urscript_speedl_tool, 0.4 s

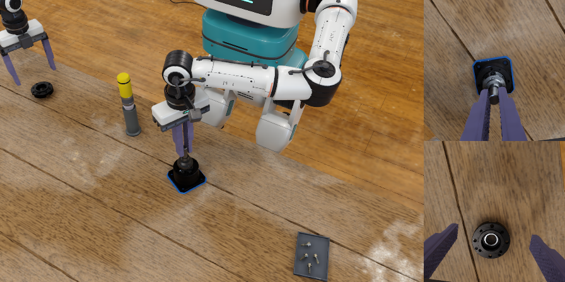R -567 879 1088, 0 100 0, 76 0 65, 109. L -68 824 718, 0 100 0, -83 0 -56, 14. Base. Camera 945, 0 74 67, 100 0 0

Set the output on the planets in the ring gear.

speedl(in_tool([0.000, 0.000, 0.000, 0.00, 0.00, 0.00]), a=5) # right
rq_move(37) # right
speedl(in_tool([0.002, 0.000, 0.022, -0.01, 0.01, 0.01]), a=5) # left
rq_move(255) # left
set_base([0.000, 0.000, 0.000])
